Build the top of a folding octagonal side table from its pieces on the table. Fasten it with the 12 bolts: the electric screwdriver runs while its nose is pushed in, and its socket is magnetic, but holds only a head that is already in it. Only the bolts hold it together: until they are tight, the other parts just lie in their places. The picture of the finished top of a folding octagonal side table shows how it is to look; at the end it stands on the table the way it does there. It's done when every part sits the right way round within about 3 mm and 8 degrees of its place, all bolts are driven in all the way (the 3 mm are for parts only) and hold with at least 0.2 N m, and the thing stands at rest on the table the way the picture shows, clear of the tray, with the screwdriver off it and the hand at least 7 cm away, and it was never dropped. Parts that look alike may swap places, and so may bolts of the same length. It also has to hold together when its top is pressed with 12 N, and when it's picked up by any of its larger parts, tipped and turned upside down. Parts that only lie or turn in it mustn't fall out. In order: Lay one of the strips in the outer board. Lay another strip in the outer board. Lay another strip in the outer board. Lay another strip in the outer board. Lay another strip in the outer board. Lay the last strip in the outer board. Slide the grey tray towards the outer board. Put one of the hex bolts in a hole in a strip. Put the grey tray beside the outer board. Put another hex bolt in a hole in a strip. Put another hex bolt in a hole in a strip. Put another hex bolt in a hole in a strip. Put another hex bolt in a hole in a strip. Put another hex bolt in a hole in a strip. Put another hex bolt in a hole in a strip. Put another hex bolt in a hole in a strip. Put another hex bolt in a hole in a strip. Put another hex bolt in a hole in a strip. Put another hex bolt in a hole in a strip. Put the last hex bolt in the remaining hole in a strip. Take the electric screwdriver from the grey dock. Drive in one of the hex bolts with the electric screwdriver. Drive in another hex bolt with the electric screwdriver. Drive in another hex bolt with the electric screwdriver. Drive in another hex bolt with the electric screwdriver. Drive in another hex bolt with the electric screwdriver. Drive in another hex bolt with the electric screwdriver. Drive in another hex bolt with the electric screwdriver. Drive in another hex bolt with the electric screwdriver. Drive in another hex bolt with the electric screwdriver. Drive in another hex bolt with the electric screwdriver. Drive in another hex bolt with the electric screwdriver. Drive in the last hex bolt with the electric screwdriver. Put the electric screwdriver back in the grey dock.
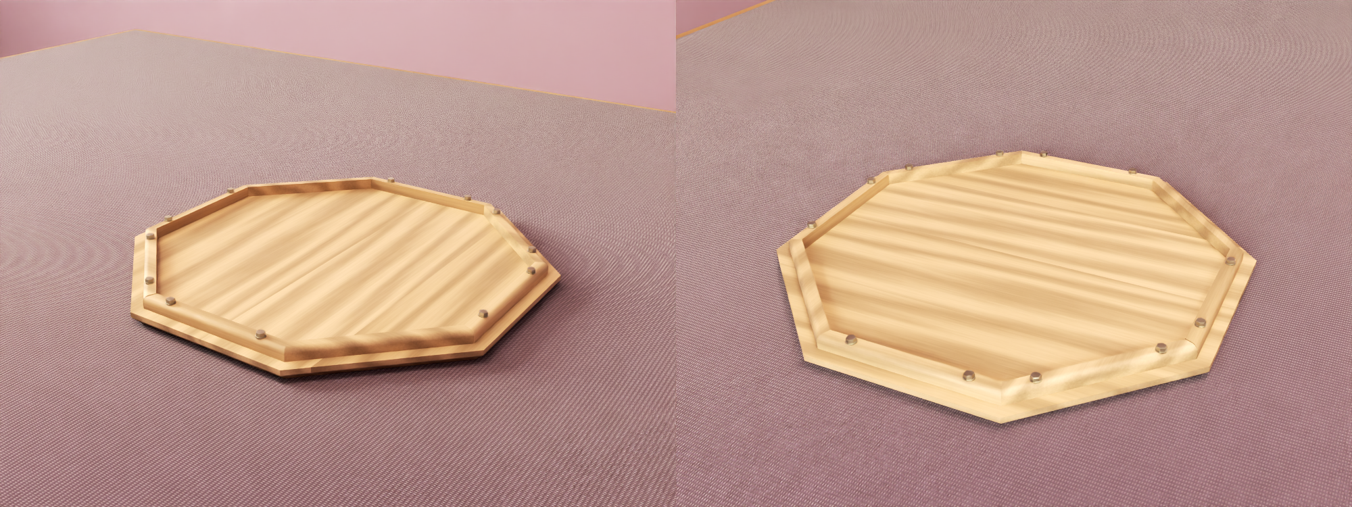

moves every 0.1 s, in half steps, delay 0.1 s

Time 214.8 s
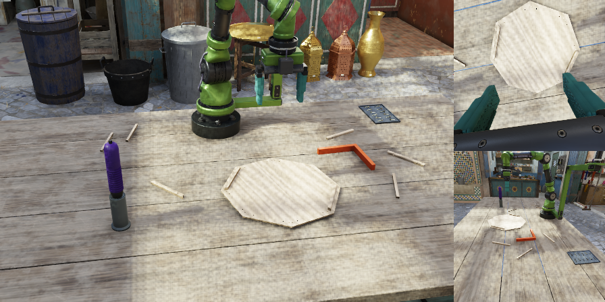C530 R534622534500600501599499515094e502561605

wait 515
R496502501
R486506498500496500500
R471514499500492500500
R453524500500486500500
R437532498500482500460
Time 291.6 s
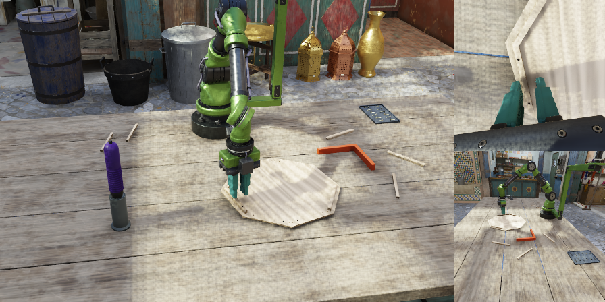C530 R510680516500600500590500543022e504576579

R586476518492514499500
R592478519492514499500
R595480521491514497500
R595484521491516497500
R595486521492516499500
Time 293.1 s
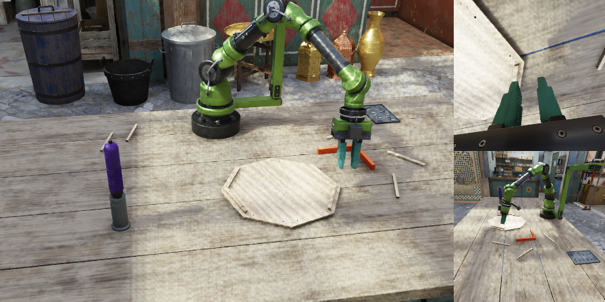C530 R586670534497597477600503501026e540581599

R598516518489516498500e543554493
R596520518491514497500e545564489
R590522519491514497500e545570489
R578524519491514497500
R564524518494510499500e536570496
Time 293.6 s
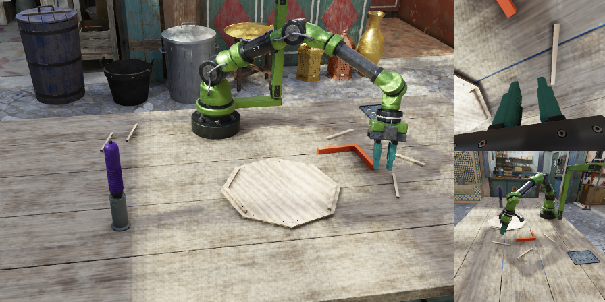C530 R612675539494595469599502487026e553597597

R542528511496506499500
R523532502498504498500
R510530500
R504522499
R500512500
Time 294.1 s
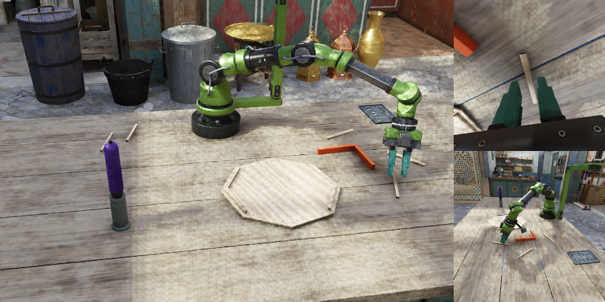C530 R622682542493594466598501480026e559611597

hold
hold
hold
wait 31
R500506500
R500512498
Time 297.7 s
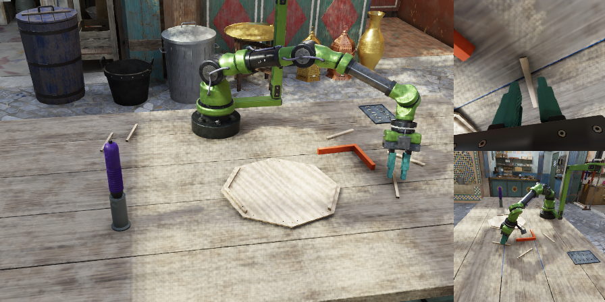C530 R622684542493594466598500481026e559611597

R499514496
R499512496
R500510500
R500508500
hold
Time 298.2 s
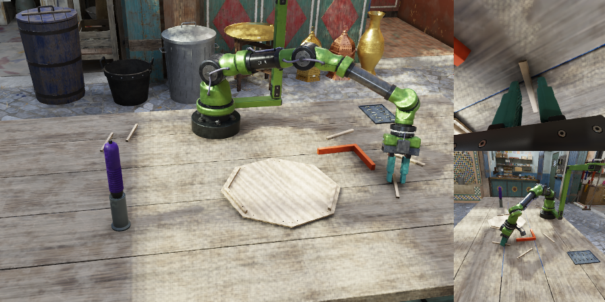C530 R622687541493594466598501481026e559613596

hold
R500500500500500500474
hold
hold
R500498500
hold
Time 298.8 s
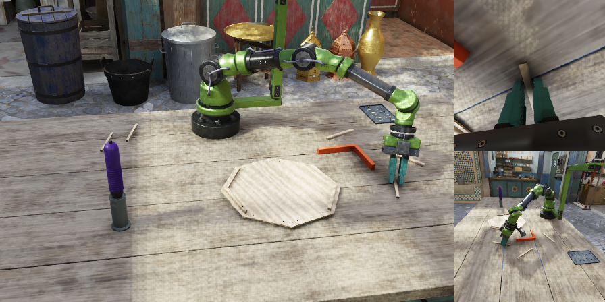C530 R622688541493594466598501481009e560613596

hold
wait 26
R500494500
R500480500
R498464502502498498500
R497452507503494493500
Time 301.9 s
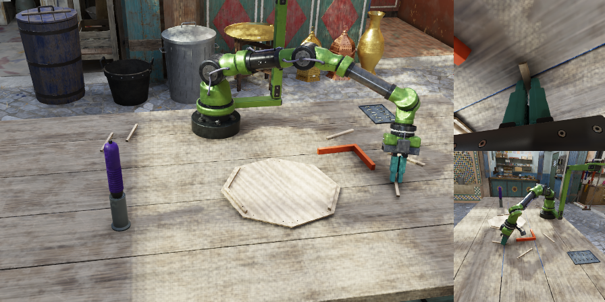C530 R622685541493594467598501481008e559612596

R492452513505490491500
R487462520506484487500
R484476527507478483500
R481486532511474478500
R479492534512474476500
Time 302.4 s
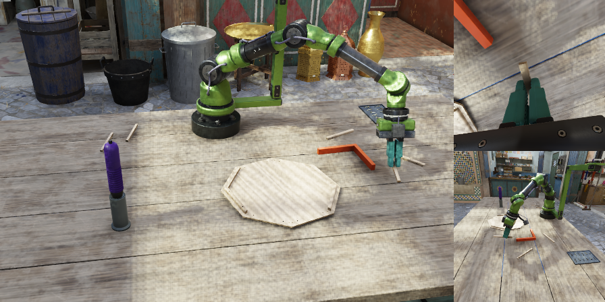C530 R619675545507595471599491493008e551594597

R478494536510474476500
R478496536510472476500
R478498536512472476500
R479498534512472476500
R479498534510472476500
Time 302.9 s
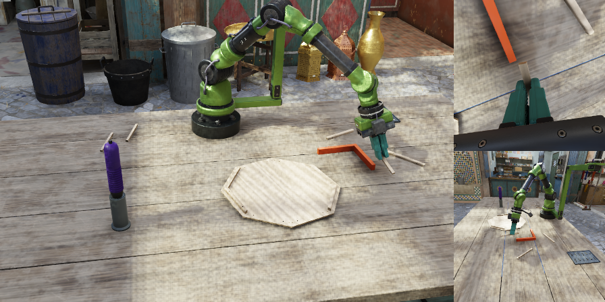C530 R613674555535593486593468515008e533579592

R480498536510472476500
R478498536510472476500
R476498536513472478500
R476498538512472476500
R476500538510472476500
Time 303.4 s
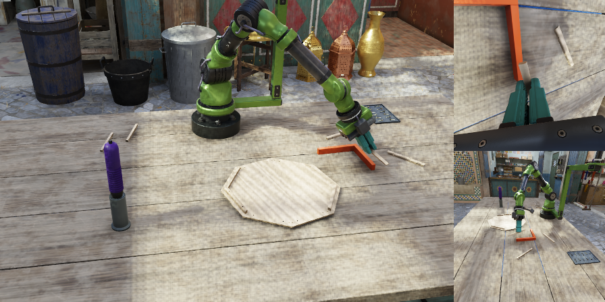C530 R607673565556583506577446534008e515579579

R474502539510472476500
R474504537512472476500
R473502535512472476500
R473502533510474476500
R475504533509476478500
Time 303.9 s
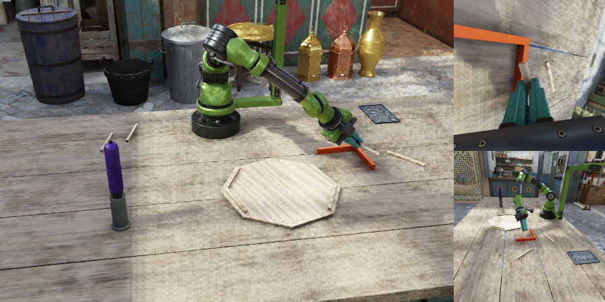C530 R600674575568567530552427544008e495594562

R479510530507478481500
R482520523508482485500
R488526516507488491500e479562481
R493528507503494495500
R496524503
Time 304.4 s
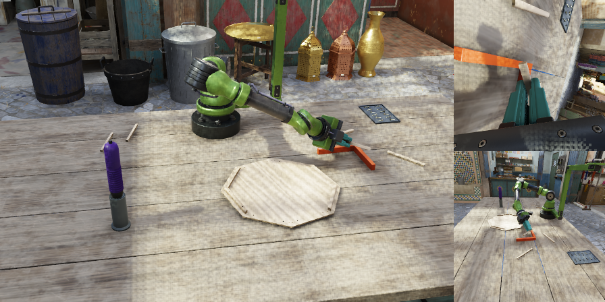C530 R595677582571552547531417546008e484613553

R498518500
R500512500
R500510500
R500506500500500500518
hold
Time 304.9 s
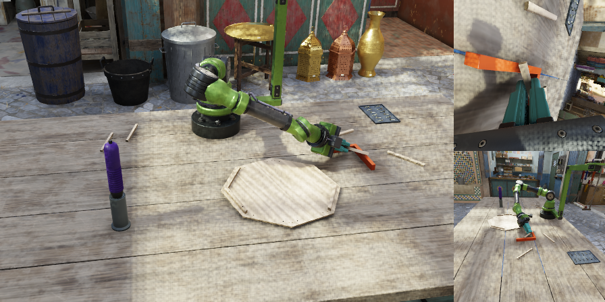C530 R594682582571552548530416546008e484617552

hold
hold
hold
hold
R500502500498500502500
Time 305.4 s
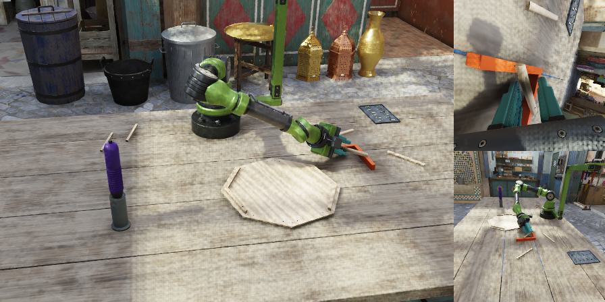C530 R594682582571552548530416546026e484617552

R502502498495498505500
R502502500491496510500
R500502500488496516500
R502502498483496521500
R504500497480496524500
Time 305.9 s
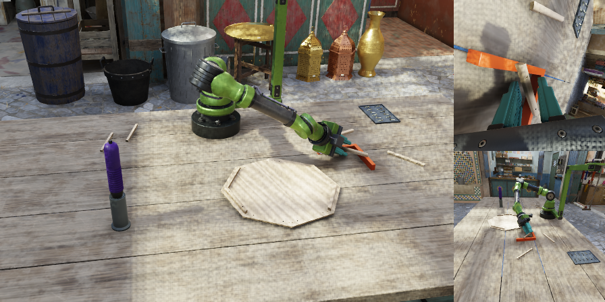C530 R594683582566559546535422552026e488610554

R504500497478494526500
R504502497478494528500
R504502497476494528500
R504502497476494528500
R504500497476494528500
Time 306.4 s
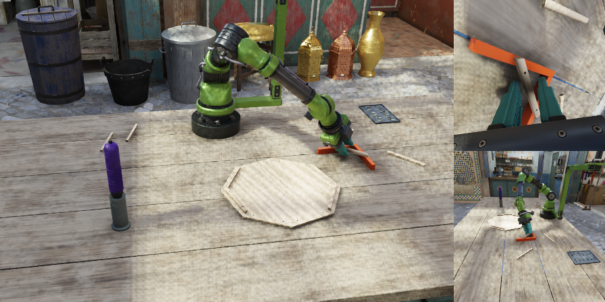C530 R595683581546582535548444568026e505590565

R504500497478494528500
R503502495478494528500
R503502495476494528500
R504502497478494526500
R504500497480494524500
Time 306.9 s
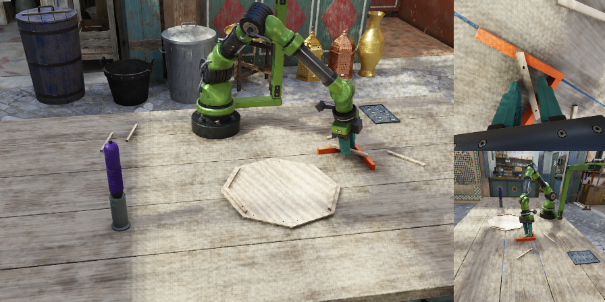C530 R596683580521596517554474580026e522581580

R502500498483496521500
R500500498487496516500
R500502498490498512500
R500502498491498510500
R500500500495498507500
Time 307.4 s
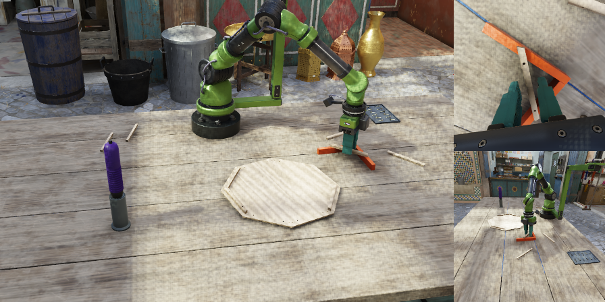C530 R596683580503600503554495584026e531581588

R502500500497500505500
hold
hold
hold
hold
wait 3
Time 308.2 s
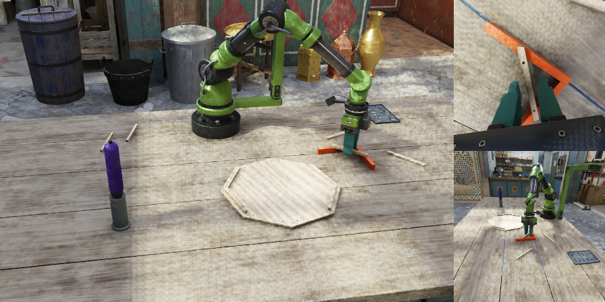C530 R597683579500600500554500584026e533581589

hold
hold
hold
hold
hold
hold
hold
hold
hold
hold
hold
hold
hold
hold
hold
hold
hold
hold
hold
hold
R500500500500500500474
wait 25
R498496500
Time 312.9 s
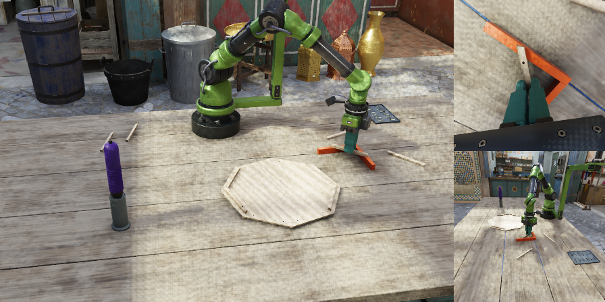C530 R597683579500600500554500584008e533581589

R498484500
R497468496500498500500
R494452487500494500500
R485450472500488500500
R474460452500482500500
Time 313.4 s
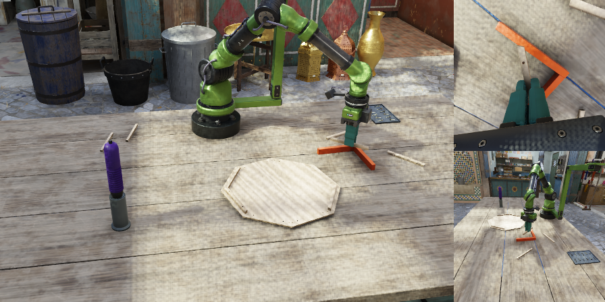C530 R595675578500600500551500586008e530579590

R465472433500476502500
R458480418500472502500
R455486410500468500500
R454492408500466500500
R456494408498466500500
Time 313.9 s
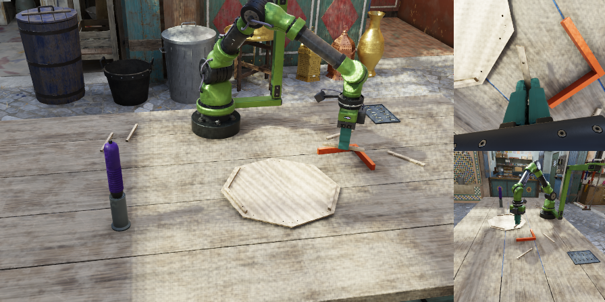C530 R585669557500600501528499596008e521577585

R456498408498468500500
R454502408500468500500
R452502407500466500500e473528458
R452504409500466500500
R453510411500466500500
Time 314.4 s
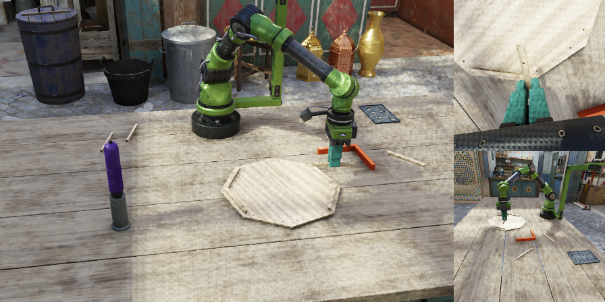C530 R573669532500600501497499600008e514582575

R453516413498468500500
R453520413498468500500
R453520414500468500500
R458520420500470500500
R464524431498474500500
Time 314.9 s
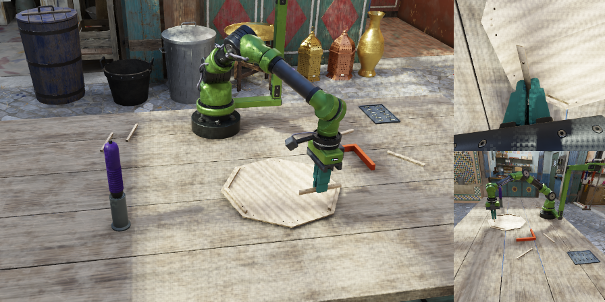C530 R560673508500600501467499594008e510593565

R476530451498482500500
R485532472500490500500
R494528487
R497522494498498500500
R500514498
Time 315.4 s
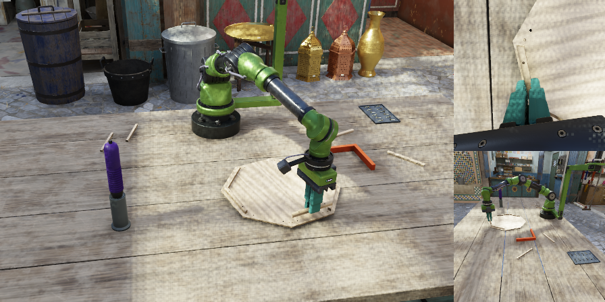C530 R555681499500600501456499590008e511603559

R500510500
hold
hold
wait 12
R500502500
R502504500
